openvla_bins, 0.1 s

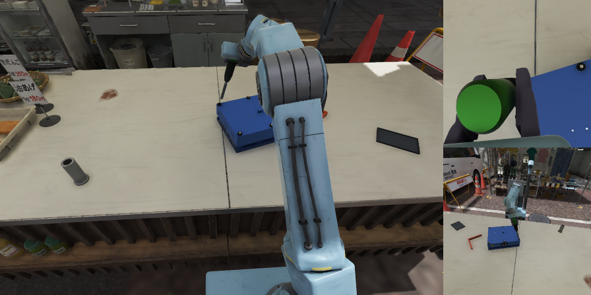R 52 -318 779, -33 -1 94, 94 0 33, 30. Base. Camera 607, 0 -70 -72

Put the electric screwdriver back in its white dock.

128 128 128 128 128 128 0 128 128 128
